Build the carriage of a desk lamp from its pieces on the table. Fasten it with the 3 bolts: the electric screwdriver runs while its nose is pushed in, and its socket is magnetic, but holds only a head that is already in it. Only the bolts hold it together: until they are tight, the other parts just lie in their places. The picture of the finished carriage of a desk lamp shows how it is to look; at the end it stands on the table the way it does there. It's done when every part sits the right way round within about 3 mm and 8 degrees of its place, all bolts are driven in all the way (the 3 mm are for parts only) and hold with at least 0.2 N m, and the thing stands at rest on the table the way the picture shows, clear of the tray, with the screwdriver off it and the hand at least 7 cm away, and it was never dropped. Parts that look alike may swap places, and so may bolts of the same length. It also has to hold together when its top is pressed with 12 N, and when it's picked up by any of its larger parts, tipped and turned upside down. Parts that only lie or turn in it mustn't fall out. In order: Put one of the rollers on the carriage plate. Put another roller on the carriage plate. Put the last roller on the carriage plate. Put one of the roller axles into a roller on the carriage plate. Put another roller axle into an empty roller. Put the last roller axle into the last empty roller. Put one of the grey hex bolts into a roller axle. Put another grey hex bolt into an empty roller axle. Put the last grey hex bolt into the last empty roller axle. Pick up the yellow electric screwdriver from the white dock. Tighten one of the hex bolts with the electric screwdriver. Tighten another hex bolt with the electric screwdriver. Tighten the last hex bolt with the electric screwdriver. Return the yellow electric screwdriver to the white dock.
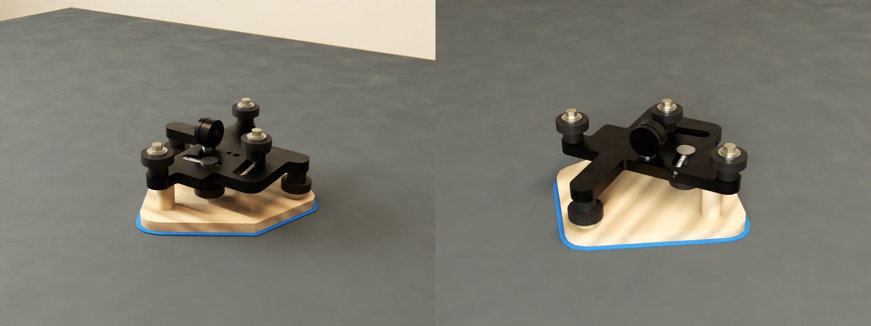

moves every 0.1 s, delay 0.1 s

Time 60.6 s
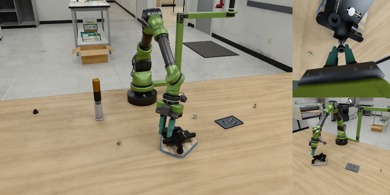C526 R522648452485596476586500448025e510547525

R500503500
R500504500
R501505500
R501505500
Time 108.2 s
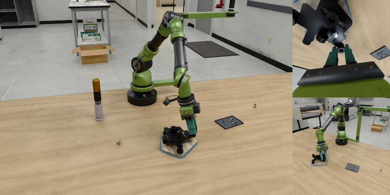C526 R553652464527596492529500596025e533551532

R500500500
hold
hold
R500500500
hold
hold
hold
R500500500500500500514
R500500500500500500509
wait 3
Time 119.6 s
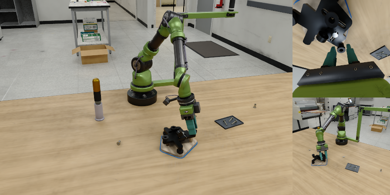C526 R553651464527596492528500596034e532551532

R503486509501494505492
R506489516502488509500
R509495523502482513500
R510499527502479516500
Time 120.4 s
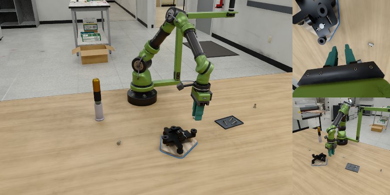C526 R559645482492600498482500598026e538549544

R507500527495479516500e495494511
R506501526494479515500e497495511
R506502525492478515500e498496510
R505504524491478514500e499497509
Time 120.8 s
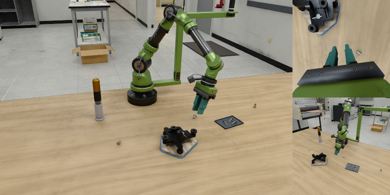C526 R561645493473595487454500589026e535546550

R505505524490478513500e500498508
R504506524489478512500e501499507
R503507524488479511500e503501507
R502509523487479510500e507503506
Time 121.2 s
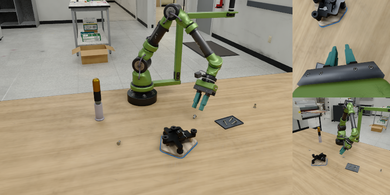C526 R564647505463583458424500565026e535545553

R501511523486478509500e510505505
R502512521486479508500e514508504
R502513519487481506500e518511503
R501512516488483504500e518512503
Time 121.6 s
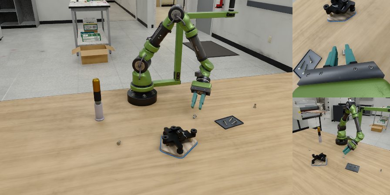C526 R565652515472566431407500538026e539547556

R501510513490486503500
R501507510493490502500
R500505506496494501500
R500503503498497501500e504504495
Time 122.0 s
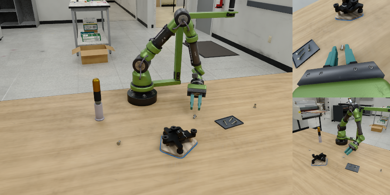C526 R565656520484555418402500519026e547552558

hold
hold
hold
hold
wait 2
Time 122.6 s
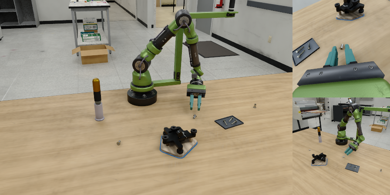C526 R565657520485554417402500518026e548553556

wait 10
R500500499500501500500e500501495
hold
R500501500500501500500e501502493
R500501500500502500500
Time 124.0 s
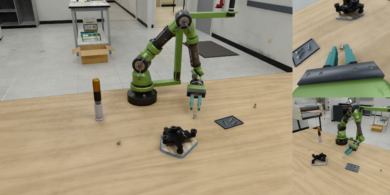C526 R565657520484554418402500518026e548553555

R499501499e501502492
R499501498500502500500
R500501498500502500500e501503492
R500501498500502500500
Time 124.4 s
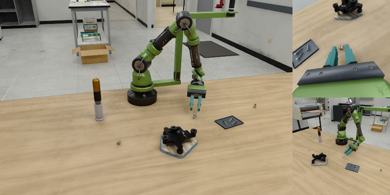C526 R565657520482555418402500522026e548554552

R500501498500502500500e501503492
R500501499500502500500
R499501499500502500500e501503493
R499502499500502500500
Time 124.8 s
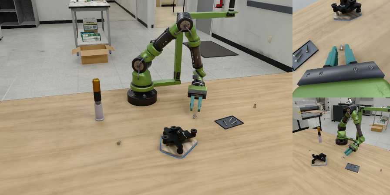C526 R565657519480555419403500524026e549555549

R500502499500502500500
R500501499500502500500
R500501498500502500500
R500501498500502500500
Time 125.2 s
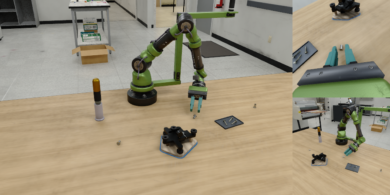C526 R565658519477555419404500527026e549557547

R500502499500502500500
R500502499500502500500
R499501499500502500500
R499501499500502500500
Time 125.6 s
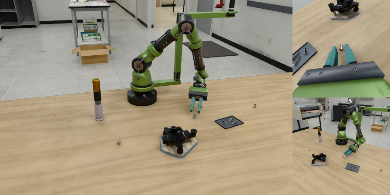C526 R565659518475555420405500530026e550557547

R500501499500502500500
R500501498500502500500
R500501498500502500500
R500501498500502500500
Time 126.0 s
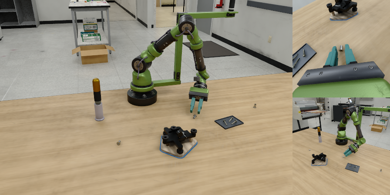C526 R564659517472555421406500533026e551558546

R500501498500502500500
R500501498500502500500
R499501499500502500500
R499501499500502500500
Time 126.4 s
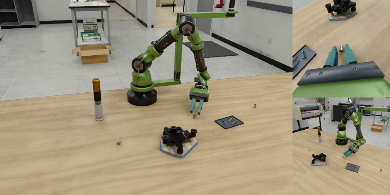C526 R564660517470555422407500536026e551559545

R500501499500502500500
R500502499500502500500
R500502498500502500500
R499501498500502500500
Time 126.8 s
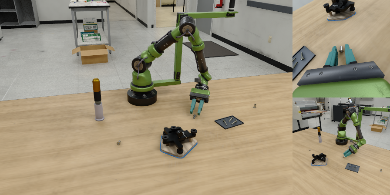C526 R564661516467555423408500539026e552560545

R499501499500502500500
R500502499
R500503499500502500500
R500504499
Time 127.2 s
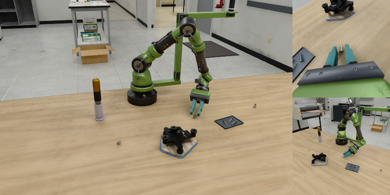C526 R564661515465555424409500542026e552560544

R500504499
R500505500
R500505500
R501504500
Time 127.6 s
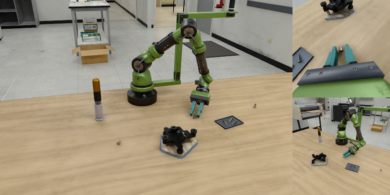C526 R564663515464554424410500543026e553562544

R500500500
hold
hold
hold
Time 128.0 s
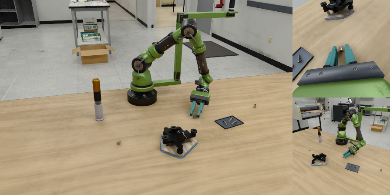C526 R564663515464554424410500543026e553562544

hold
hold
R501500500500500500474
hold
R500500500
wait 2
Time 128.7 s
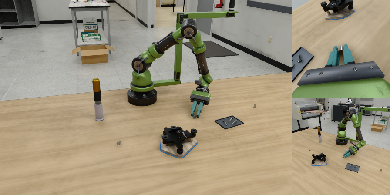C526 R564663515464554424410500543016e553562544

hold
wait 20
R500496500
R500492500
R498485497502502499500
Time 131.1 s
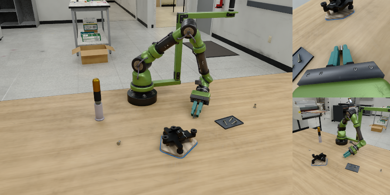C526 R564662515464554424410500543015e553561544

R496478494505505497500
R492475487511508494500
R488476480516511491500
R486479476518514489500
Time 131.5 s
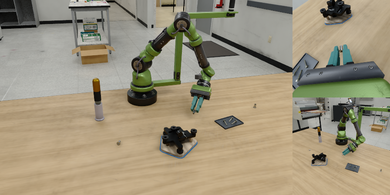C526 R563655513462560430412500547015e542552542

R485482475518514487500
R485486475518514486500
R484490475517515485500
R483493475516515483500
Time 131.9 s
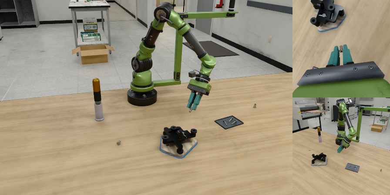C526 R556646503464583458424500564015e521543539

R482495475515515482500
R482497474514515482500
R481498473513514482500
R481499473512514481500
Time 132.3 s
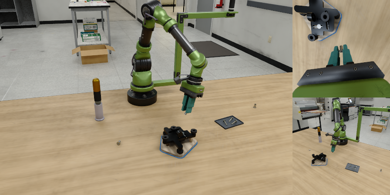C526 R548643490485598490443499582015e509541537

R480499472511515480500
R479500472509514480500
R479501474508513480500
R481501478506511483500
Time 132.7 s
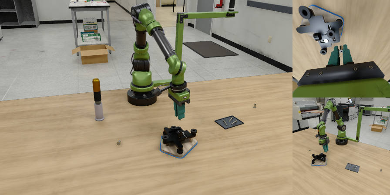C526 R540643479511599506460499592015e497543530

R485501483504508487500
R490500488502506492500
R494500493501504495500
R497500497501502497500
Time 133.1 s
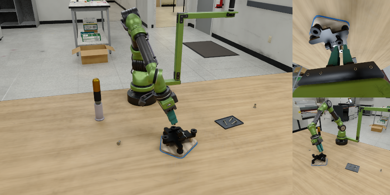C526 R532643470536593510475499597015e487547524

R499500499
hold
hold
hold
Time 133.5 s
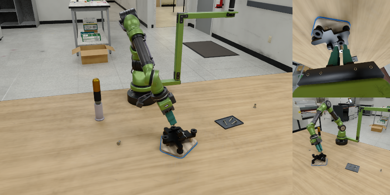C526 R531643469539591510477499597015e486548524

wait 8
R500501500
R500503500
R500505500
R500504500
R500503500
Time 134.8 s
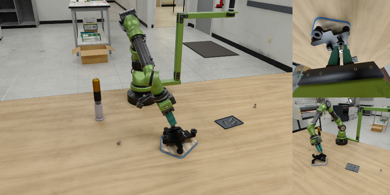C526 R531644469539591510476499597015e486548523

R500503500
R500504500
R501503500
R501503500
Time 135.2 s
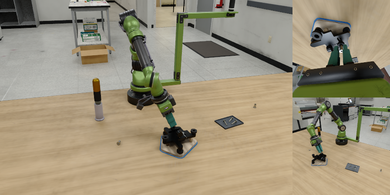C526 R531646469539591510477499597015e486549522

R500503500
R500503500
R500504500
R500505500
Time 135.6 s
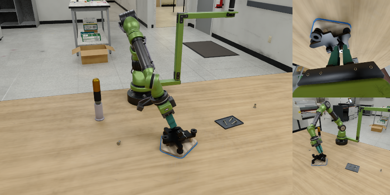C526 R532647469539591510477499597015e485549522

R500504500
R500502500
hold
hold
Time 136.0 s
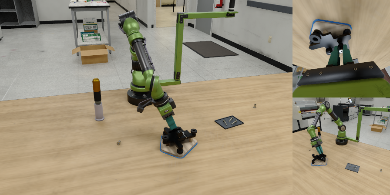C526 R532649469539591510476499597015e485550521

hold
hold
hold
R500500500500500500515
R500500500500500500509
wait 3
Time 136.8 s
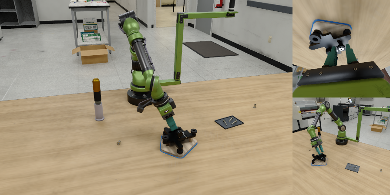C526 R532649469539591510477499597030e485550521

hold
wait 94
R500499500
R499495500
R498491500500501500500
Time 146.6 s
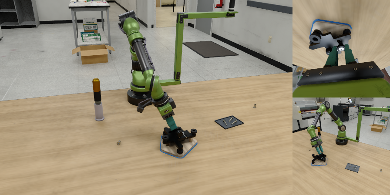C526 R532648469539591511477499597024e485550521

R495486499500505501500
R491485499500510502505
R484491497499517504500
R478497496499523505500
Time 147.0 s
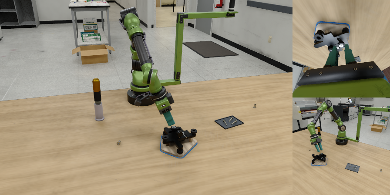C526 R528643469538592506488499599024e486547526

R476499496500526505500
R475500495501526505497
R475501495501526505500
R475501495502526505500
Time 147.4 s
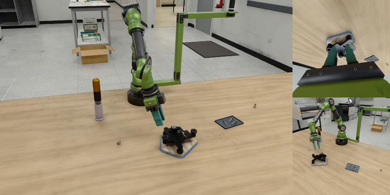C526 R519643467531595494522499598029e489542532

R475501496502526505500
R474502497503526505500
R474502496503526504500
R476503496503526504500
